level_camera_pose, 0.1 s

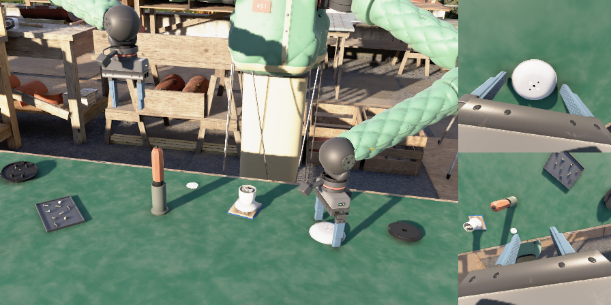R -258 385 1120, 0 100 0, -98 0 19, 61. L 272 651 949, 0 100 0, -18 0 98, 110. Base. Camera 668, 1 42 91, 100 -3 0
R435596530500600500402500519061 L568663487500600500482500598110 B500500500

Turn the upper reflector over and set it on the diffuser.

L568664487
